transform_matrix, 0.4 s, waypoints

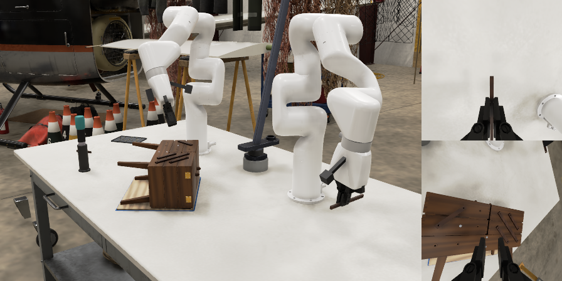R 374 -19 261, 0 51 -86, 45 77 46, 20. L 196 593 125, 0 -17 -98, 0 -98 17, 5. Camera 1191 1366 635, -56 -78 -27, -81 58 -2
right matrix: -0.895 0.445 0.000 0.374 0.383 0.770 0.511 -0.019 0.228 0.457 -0.860 0.261; gripper: 0.020
left matrix: 1.000 -0.001 -0.001 0.196 -0.001 -0.985 -0.174 0.593 -0.001 0.174 -0.985 0.125; gripper: 0.005

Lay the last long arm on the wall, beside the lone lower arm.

right matrix: -0.996 0.089 0.001 0.398 0.066 0.738 0.672 -0.013 0.059 0.669 -0.741 0.282
left matrix: 0.864 -0.503 0.007 0.224 -0.481 -0.831 -0.280 0.510 0.147 0.238 -0.960 0.151; gripper: 0.000
